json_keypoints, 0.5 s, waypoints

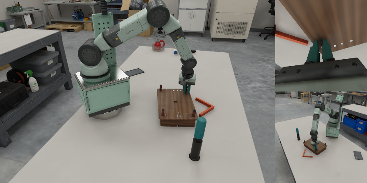R 166 483 80, -10 17 -98, -73 -69 -5, 14. Camera 920 -245 697, -76 39 -52, 46 89 -2
{"arm": {"points": [177.8, 462.4, 197.1, 178.2, 494.7, 80.3, 153.7, 471.5, 78.7]}}

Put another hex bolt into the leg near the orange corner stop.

{"arm": {"points": [181.1, 458.1, 224.2, 181.8, 490.4, 107.4, 157.3, 467.2, 105.7]}}
